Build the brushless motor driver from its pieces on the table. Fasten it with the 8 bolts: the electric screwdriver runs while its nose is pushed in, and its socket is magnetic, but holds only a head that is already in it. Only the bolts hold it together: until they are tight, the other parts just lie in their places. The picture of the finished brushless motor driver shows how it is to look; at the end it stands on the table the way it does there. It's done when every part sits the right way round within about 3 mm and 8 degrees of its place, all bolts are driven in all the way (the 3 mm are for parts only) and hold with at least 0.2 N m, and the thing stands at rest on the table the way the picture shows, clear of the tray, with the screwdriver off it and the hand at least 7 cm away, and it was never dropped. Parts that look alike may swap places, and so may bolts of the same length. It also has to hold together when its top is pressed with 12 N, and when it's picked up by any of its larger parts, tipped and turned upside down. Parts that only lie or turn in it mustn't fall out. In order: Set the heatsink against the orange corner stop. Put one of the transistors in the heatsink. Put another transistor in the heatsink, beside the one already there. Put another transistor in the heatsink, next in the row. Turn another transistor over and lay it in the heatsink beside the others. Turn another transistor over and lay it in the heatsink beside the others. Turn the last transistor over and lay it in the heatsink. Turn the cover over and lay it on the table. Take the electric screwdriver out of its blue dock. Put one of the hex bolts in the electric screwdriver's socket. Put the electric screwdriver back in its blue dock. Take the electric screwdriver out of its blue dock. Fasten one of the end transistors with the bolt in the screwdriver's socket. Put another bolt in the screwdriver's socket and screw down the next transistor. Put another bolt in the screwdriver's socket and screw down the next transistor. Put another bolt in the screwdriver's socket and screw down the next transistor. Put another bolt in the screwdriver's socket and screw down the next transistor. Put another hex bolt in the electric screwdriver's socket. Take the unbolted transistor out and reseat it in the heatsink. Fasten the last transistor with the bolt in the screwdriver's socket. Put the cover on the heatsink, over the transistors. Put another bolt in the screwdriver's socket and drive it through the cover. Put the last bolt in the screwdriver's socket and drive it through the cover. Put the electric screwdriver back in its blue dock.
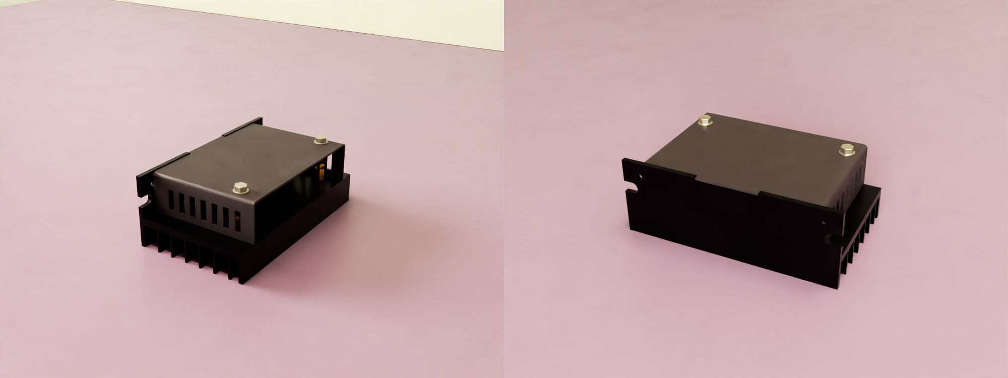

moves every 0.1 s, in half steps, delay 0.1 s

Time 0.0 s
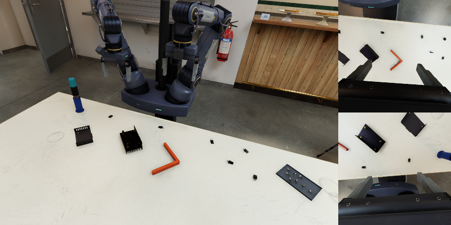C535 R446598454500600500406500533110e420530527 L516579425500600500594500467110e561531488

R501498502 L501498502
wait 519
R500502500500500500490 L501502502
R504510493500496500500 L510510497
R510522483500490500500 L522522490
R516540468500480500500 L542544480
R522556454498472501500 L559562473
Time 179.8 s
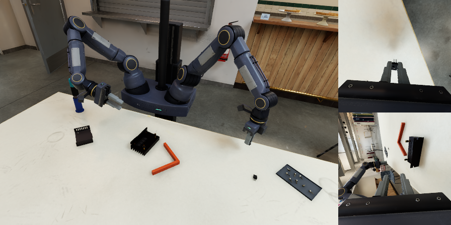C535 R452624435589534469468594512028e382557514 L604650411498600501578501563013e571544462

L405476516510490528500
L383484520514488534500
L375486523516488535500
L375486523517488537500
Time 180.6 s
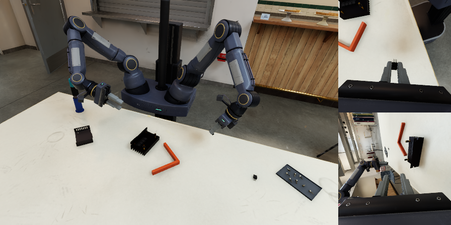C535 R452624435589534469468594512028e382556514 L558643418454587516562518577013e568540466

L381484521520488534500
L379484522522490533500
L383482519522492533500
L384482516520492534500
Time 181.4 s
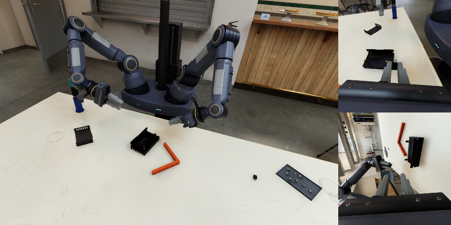C535 R452624435589534469468594512028e382556514 L508636425418549529542517589013e565545457

L388480515523494531500
L388482515523496531500
L385482518524496533500
L387482519524496533500
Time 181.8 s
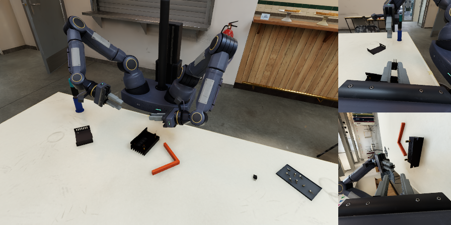C535 R452624435589534468468594512028e382556514 L484632429408523533536509593013e561552447

L395482517523496531500
L411486515518498526500
L437488512514498519500
L465492508507498510500
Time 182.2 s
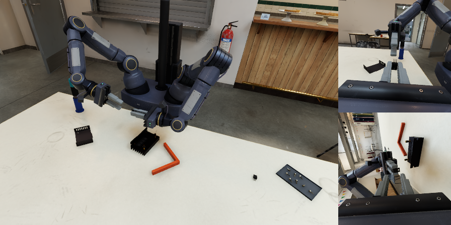C535 R452624435589534468468594512028e382556514 L464629432406499533533502594013e556562436

hold
hold
hold
hold
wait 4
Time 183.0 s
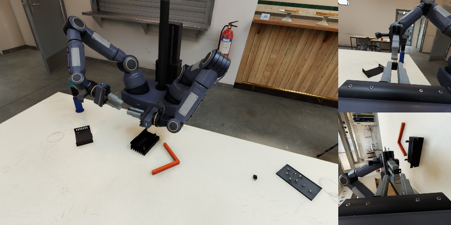C535 R452624435589534469468594512028e382556514 L461628432405496532532501595013e554565434

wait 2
R505502503
R511504501501498502500
R520508498
R526510495499500504500
R526512497
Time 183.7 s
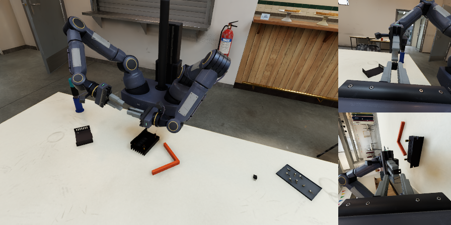C535 R454624435589535469467594512028e382557512 L461628432405496532532501595013e554565434

R524508495
R516506498
R512502499
hold
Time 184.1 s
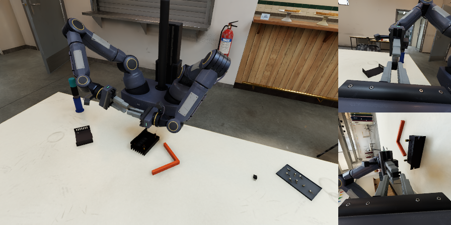C535 R459627434588536469466593511028e382558509 L461628432405496532532501595013e554565434

hold
R501500502
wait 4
R504500501
R506500498
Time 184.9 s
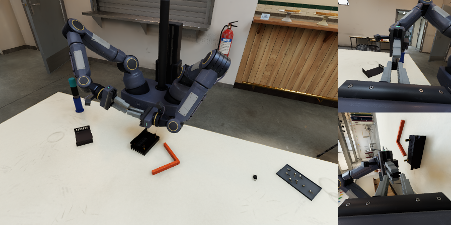C535 R460627433588536469466593511028e382558509 L461628432405496532532501595013e554565434

R508500500
R508500500
R508502500
hold
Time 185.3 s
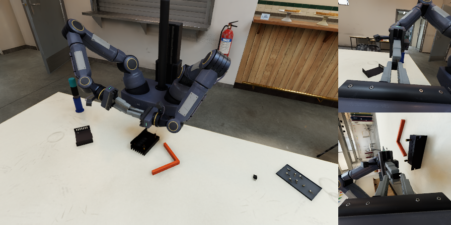C535 R461627433588536469466593511028e382559508 L461628432405496532532501595013e554565434

R501498502
hold
hold
R501500502
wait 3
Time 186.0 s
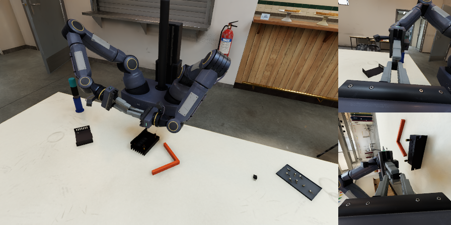C535 R461628433588536469466593511028e382559507 L461628432405496532532501595013e554565434

hold
R501498502500500500496
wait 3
R500500500500500500496
hold
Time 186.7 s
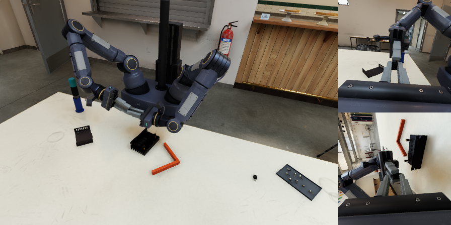C535 R461628433588536469466593511020e382559508 L461628432405496532532501595013e554565434

R501500502498500501496
hold
R501498502500500500496
hold
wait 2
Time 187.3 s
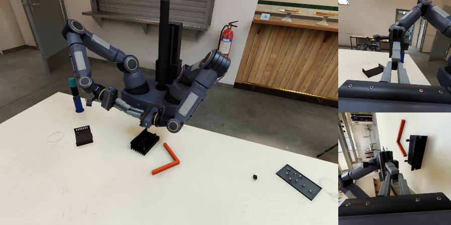C535 R461628433588536469466593511018e382559507 L461628432405496532532501595013e554565434

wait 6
L501498502500500500515
L501498502500500500511
hold
hold
hold
hold
R499498504 L504500501
R493496506 L514500498
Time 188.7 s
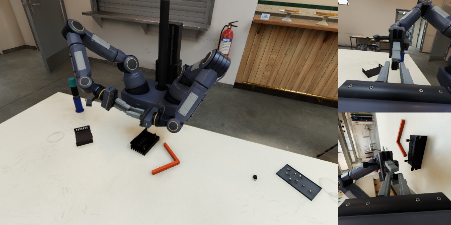C535 R461628433588536469466593511018e382559507 L461628432405496532532500595024e554565434

R488494508501500504500 L529500492499500498500
R481498505505500511500 L550502486496500493500
R481506505510500522500 L568506483493500483500
R486518502517502532500 L582508481489500470500
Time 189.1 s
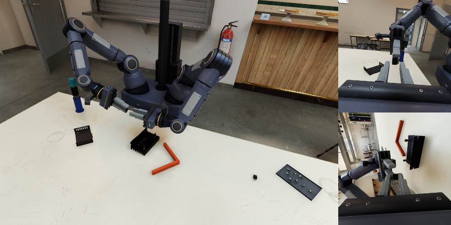C535 R459627434587539469463592513018e384556509 L467629431405498532532501595024e557563436

R493526498522504540500 L588510479486500456500
R496528495523504543500 L590510479482500451500
R495528495521506546500 L590508479482500451500
R495528495521506546500 L592508478484500450500
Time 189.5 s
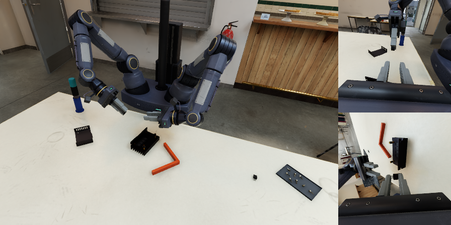C535 R457631433575561474444579524018e395547507 L482631427408522531532501595024e560551447

R493526496521506546500 L593510478484500450500
R493524496519506546500 L591510476484502450500
R493524496519508546500 L593510476483502449500
R493524496519508545500 L597508477481500449500
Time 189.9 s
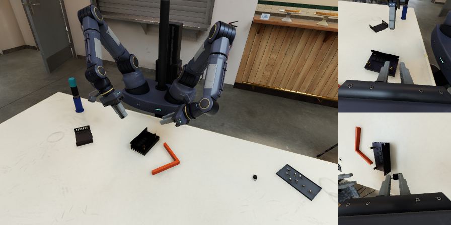C535 R455638432546587485421549538018e411540502 L504633421424560526532500595024e560541460

R491522496517508545500 L601508476481500449500
R491518498516508543500 L599508476484502450500
R493516498513508540500 L599506474484502450500
R496512499511506530500 L597506475482500451500
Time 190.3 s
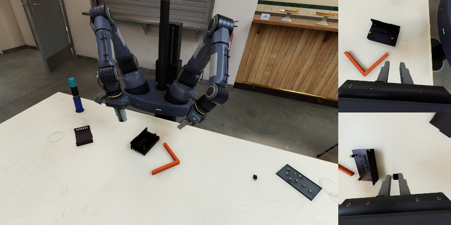C535 R453643431515599495413516547018e426539495 L525635416451586516533500595024e560537468

R496508501507502519500 L596504473481500449500
L595502475484500450500
R498502501501500502500 L583500479486502458500
R499500502 L563500486489502468500
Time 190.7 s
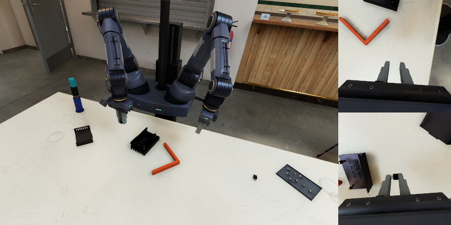C535 R453645430500600500413500549018e434540491 L545636410484599505533500595024e559534472

L539500491492500479500
L518500497497500488500
hold
hold
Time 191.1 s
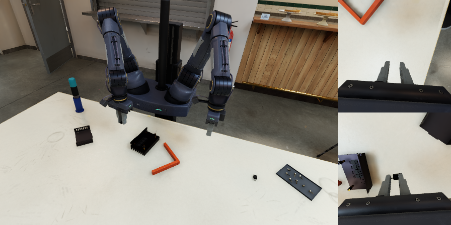C535 R453645430500600500413500550018e434540491 L555636407500600500533500594024e558534473

hold
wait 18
R501498502
R510498499
R525500493
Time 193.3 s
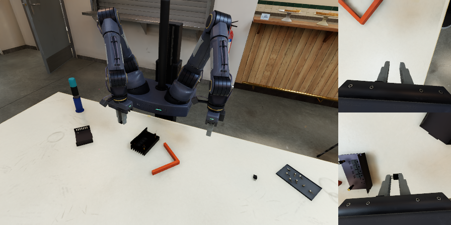C535 R453645430500600500413500550018e434540491 L555636407500600500533500594024e558534473

R550502486499500498500
R575506479
R592508474
R600510472497500497500
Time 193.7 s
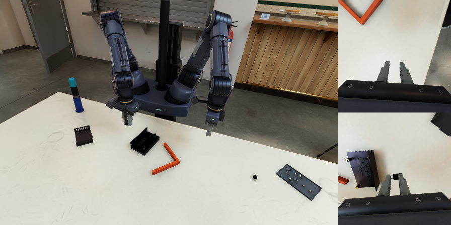C535 R460645428501600501413500550018e440542487 L555636407500600500533500594024e558534473

R591514476
R578522480499498496500
R551532488
R526542495
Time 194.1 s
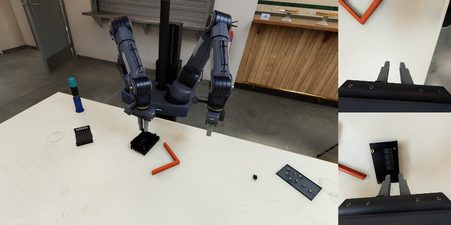C535 R481649422502600500413502549018e451547481 L555636407500600500533500594024e558534473

R509538502
R501526502
R499512502
R499504502
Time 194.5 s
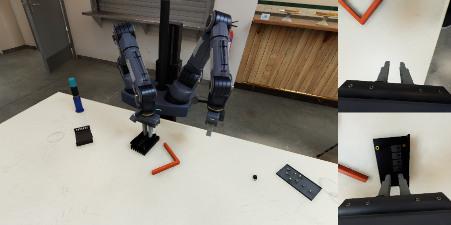C535 R485657421503600500413502549018e454551477 L555636407500600500533500594024e558534473

hold
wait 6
R499500502
R499504502
R497506503
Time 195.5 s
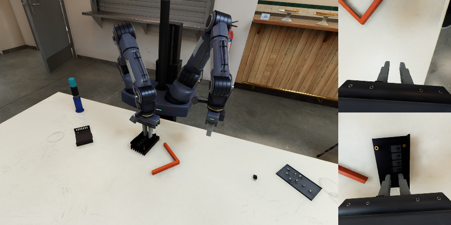C535 R485658421503600500413503549018e454551477 L555636407500600500533500594024e558534473

R497506503
R499506502
R499506502
R499506502
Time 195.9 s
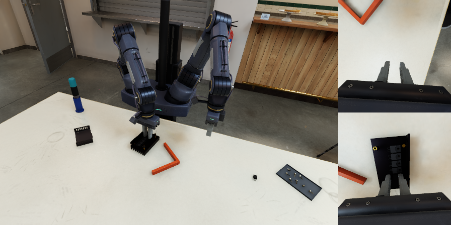C535 R485659421503600500413502549018e454552476 L555636407500600500533500594024e558534473

hold
R499498502
hold
hold
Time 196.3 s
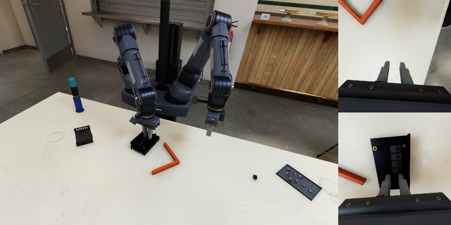C535 R485659421503600500413502549018e454552476 L555636407500600500533500594024e558534473

hold
hold
hold
hold
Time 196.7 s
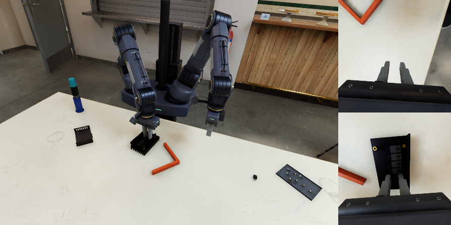C535 R485659421503600500413503549018e454552476 L555636407500600500533500594024e558534473

hold
R499502502
R499504502
hold
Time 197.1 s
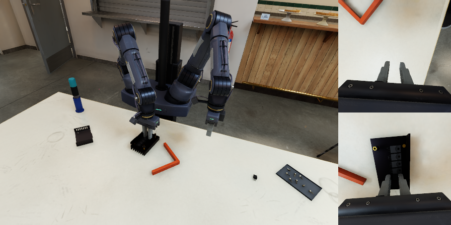C535 R485659421503600500413503549018e454552476 L555636407500600500533500594024e558534473

hold
hold
hold
hold
hold
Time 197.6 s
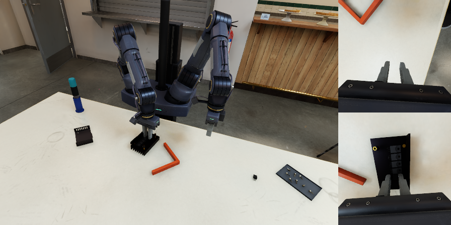C535 R485659421503600500413502549018e454552476 L555636407500600500533500594024e558534473

hold
hold
hold
hold
